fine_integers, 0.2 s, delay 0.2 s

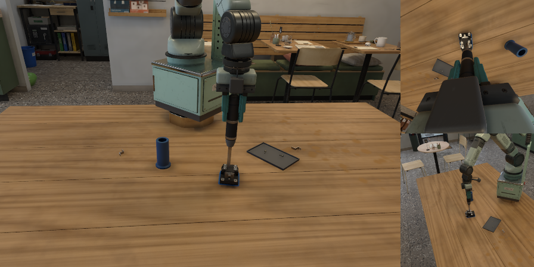R 261 367 204, -1 0 -100, 59 -81 0, 31. Camera 868 742 508, -70 -55 -45, -63 77 3
26069,36720,20384,29852,9764,-119,3093

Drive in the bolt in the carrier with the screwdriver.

26066,36734,19954,29854,9759,-85,0
